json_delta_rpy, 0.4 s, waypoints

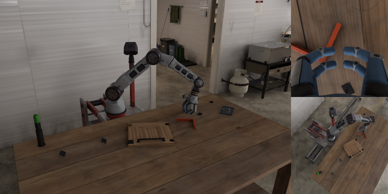R 720 417 49, -4 -32 -95, -99 12 0, 16, tips 18 -16 131, 18 16 131, -18 16 130, -18 -15 130. Base. Camera 2031 -683 881, -81 45 -38, 49 87 0

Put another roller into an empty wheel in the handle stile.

{"arm": {"position": {"x": 6.1, "y": 29.5, "z": 3.6}, "rotation": {"roll": -16.5, "pitch": 1.6, "yaw": 26.1}, "thumb": {"thumb_x": 0.0, "thumb_y": 0.1, "thumb_z": 0.0}, "index": {"index_x": 0.0, "index_y": 0.0, "index_z": 0.1}, "middle": {"middle_x": 0.0, "middle_y": -0.6, "middle_z": -0.3}, "ring": {"ring_x": 0.0, "ring_y": -0.4, "ring_z": -0.3}}, "base": {"forward": 0.0, "left": 0.1, "turn_left": 0.0}}
